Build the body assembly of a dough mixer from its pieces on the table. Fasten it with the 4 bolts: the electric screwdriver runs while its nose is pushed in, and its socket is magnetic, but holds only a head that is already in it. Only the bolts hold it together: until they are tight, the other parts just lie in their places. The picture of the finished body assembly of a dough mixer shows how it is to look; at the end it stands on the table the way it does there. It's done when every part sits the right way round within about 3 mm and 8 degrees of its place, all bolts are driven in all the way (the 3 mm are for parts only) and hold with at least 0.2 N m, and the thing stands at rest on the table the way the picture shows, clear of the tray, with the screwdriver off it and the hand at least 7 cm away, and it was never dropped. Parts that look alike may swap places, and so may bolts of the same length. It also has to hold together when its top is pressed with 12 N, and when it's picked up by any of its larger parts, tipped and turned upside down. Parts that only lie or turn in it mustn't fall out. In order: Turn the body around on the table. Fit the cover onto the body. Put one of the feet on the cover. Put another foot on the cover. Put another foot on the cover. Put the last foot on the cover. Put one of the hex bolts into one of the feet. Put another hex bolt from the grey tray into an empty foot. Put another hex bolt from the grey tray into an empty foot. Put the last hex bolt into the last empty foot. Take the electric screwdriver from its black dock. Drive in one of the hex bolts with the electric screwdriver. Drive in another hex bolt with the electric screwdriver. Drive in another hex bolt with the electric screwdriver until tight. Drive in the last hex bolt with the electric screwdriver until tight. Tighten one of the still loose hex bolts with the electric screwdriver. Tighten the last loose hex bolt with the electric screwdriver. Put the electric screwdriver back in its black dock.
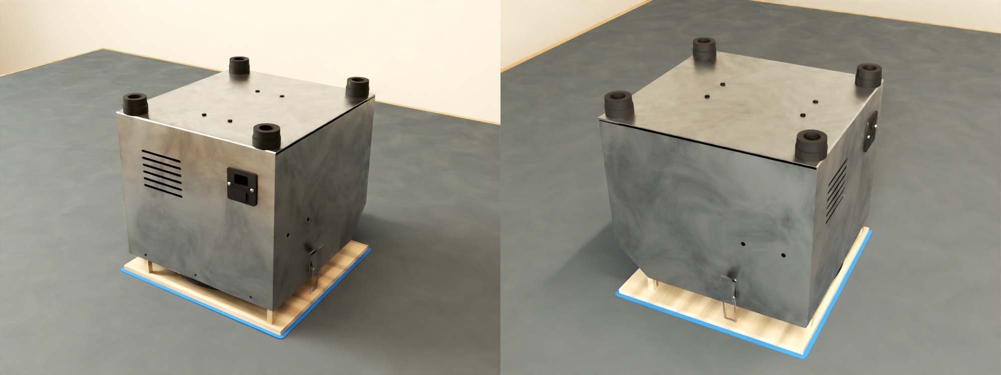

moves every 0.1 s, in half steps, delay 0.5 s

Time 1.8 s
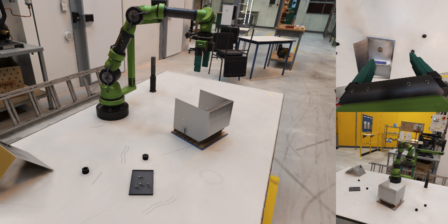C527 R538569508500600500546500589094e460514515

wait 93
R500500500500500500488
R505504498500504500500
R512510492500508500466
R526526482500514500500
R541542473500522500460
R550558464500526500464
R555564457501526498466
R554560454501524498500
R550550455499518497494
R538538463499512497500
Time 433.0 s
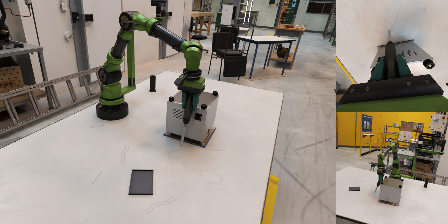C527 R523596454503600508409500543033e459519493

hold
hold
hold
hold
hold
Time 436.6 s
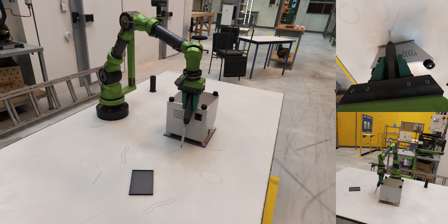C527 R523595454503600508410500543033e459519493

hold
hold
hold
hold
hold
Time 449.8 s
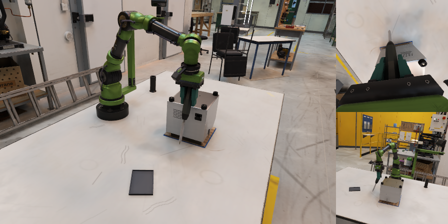C527 R521586449505599509410501544033e458518492

R516424543506506496500
R524436554506506496500
R533448564506506496500
R540458569507508494500
R547468572507508494500
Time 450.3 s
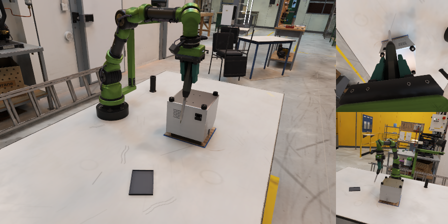C527 R520563451508599512413501549033e455517492

R554476570507508494500
R560480568508508495500
R562484567508510495500
R565488564508510495500
R569490559511510494500
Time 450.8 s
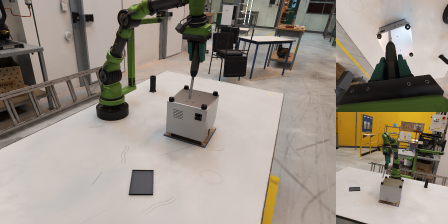C527 R528548467514598517416502554033e457517495

R569496554511510494500
R562504545508510495500
R549508534508508497500
R531508519505504498500
R516508508503502497500
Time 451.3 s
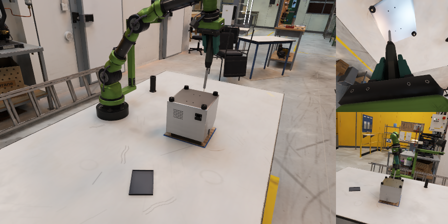C527 R547543486520595524422501562033e469523498

hold
hold
hold
hold
hold
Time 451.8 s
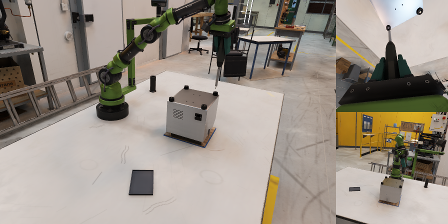C527 R558546494525593528425500567033e479530499

hold
hold
hold
hold
hold
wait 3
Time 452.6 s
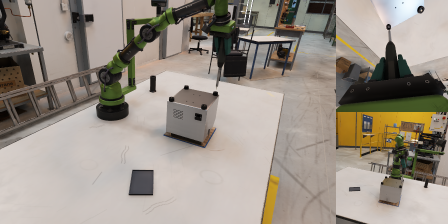C527 R558546494525593528426500567033e478529499

hold
hold
hold
hold
hold
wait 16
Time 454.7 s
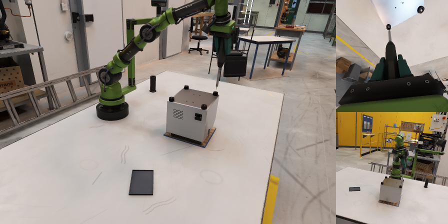C527 R558546494525593528426500567033e478529499

hold
hold
hold
hold
hold
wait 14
